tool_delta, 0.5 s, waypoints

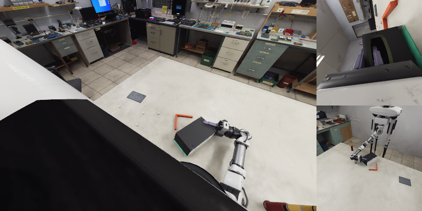R 297 609 356, -93 -1 37, -1 100 -1, 22. Base. Head 35 50. Camera 709, 0 77 64, 100 0 0

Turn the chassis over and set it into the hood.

R501509501501500501478 B500500500 E499500
